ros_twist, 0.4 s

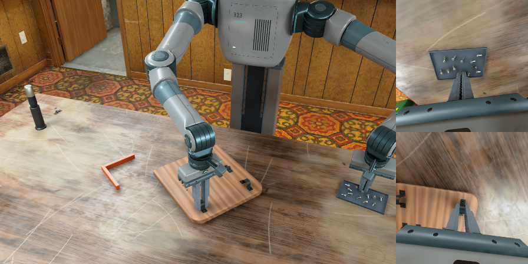R 744 -2 36, 0 0 -100, 78 -63 0, 15. L 479 489 18, -31 4 -95, -14 -99 1, 3. Base. Camera 1486 259 857, -77 -28 -57, -33 94 -1

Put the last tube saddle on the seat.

right_twist: {linear: {x: 0.000, y: -0.001, z: 0.006}, angular: {x: 0.00, y: 0.00, z: 0.00}}
right_gripper: {position: 0.027}
left_twist: {linear: {x: 0.000, y: 0.000, z: 0.000}, angular: {x: 0.00, y: 0.00, z: 0.00}}
left_gripper: {position: 0.000}
cmd_vel: {linear: {x: 0.000, y: 0.000}, angular: {z: 0.000}}
